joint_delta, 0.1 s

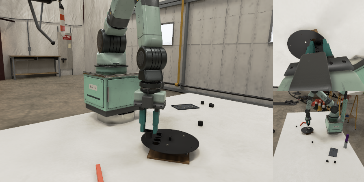R joints 16 43 0 123 0 14 41, 376 -137 852, 0 0 -100, -84 -55 0, 30. Camera 806 -572 1091, -74 65 -19, 66 75 2

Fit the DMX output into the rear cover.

R464516495486508498518470
